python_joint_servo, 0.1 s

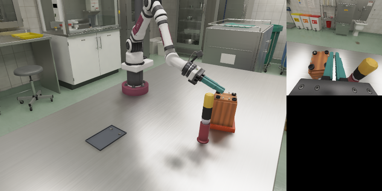R joints 25 35 113 121 48 12, 554 -132 195, 91 10 -41, 10 -99 -1, 6. Camera 745 -935 530, -53 73 -43, 81 59 0
arm.servo_j([0.438, 0.616, 1.981, 2.117, 0.838, 0.216])
arm.gripper.move(0.006)

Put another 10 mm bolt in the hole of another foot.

arm.servo_j([0.359, 0.700, 1.929, 2.235, 0.959, 0.078])
arm.gripper.move(0.000)
